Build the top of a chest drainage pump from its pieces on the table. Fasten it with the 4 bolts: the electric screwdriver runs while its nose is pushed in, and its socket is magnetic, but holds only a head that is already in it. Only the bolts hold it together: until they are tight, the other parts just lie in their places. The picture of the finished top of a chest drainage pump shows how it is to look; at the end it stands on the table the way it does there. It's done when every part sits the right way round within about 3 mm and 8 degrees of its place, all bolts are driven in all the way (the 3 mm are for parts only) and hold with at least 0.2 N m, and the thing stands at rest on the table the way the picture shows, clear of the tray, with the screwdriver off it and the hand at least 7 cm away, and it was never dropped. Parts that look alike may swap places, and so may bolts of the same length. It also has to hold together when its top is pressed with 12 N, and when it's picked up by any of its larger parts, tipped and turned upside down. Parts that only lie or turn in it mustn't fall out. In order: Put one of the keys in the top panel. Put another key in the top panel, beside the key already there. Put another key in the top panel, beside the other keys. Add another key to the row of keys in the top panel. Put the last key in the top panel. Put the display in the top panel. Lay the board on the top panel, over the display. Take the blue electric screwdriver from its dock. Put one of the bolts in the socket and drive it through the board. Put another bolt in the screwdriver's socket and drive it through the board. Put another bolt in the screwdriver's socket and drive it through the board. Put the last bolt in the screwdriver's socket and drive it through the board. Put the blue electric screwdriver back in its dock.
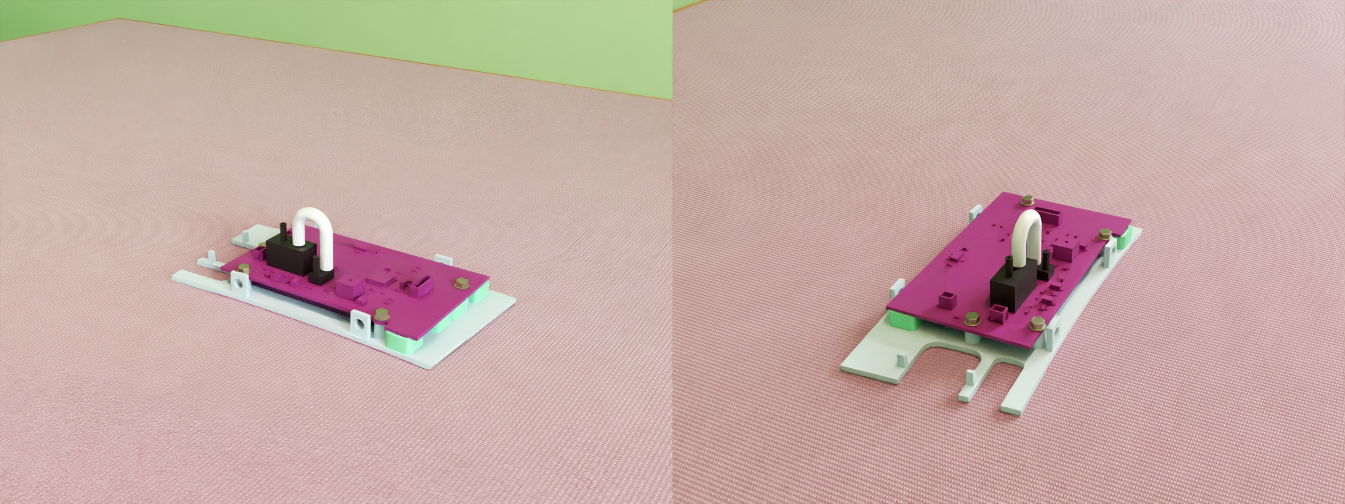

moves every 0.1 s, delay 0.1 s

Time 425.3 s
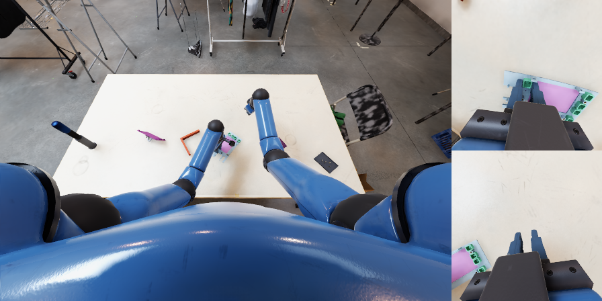C563 R538682407496591541581479555021e549632303 L489705352498600501554500584020e460646278 E500563

L500483500
L500480499
L500482499
L501489499
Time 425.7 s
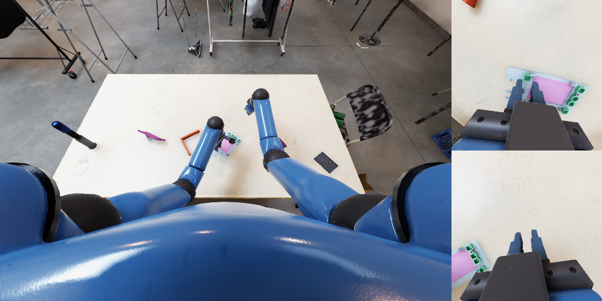C563 R538682407496591541581479555021e549632303 L489696352498600501554500584020e460646278 E500563

hold
L500500500
hold
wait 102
R502501497500502501500 L495499501500499500500
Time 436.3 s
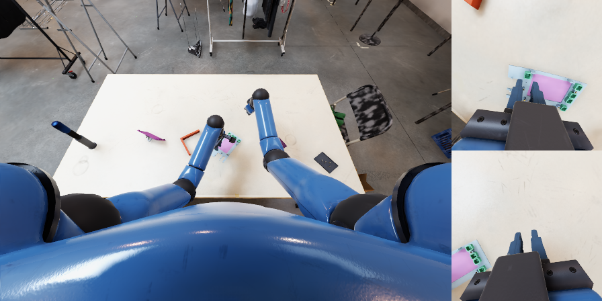C563 R538682407496591541581479555021e549632303 L489696352498600501554500584020e460646278 E500563

R505502493498506502540 L488498504500497500500
R511504486496513504540 L478495509501494499500
R516506480495519506540 L467492513502491499500
R520507474493523507540 L459492515502489500500
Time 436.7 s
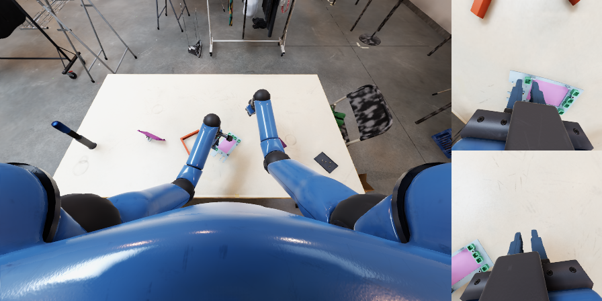C563 R542683402497593538589485543027e551635300 L481694355499600502548499587020e457646279 E500563

R523508471492526507540 L454492517501488500500
R525509471492528507540 L452491518502488500500
R525509472492528507526 L453491517502488500500
R525509471493528506500 L456491517502488500500
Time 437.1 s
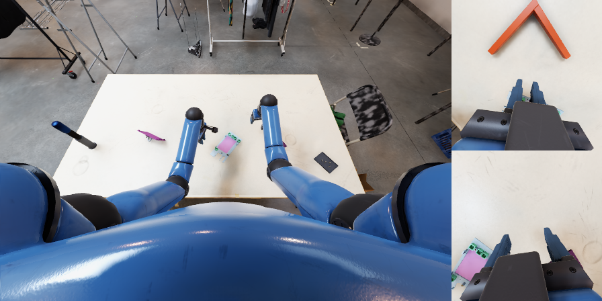C563 R552687390500596527600499505085e555639294 L461691362499600505532496595020e451645282 E500563

R525509470493529506500 L458492516502489500500
R525509471492529505500 L467494511502492500500
R525507471492528505500 L478496507501494500500
R525507472493528504500 L488498504
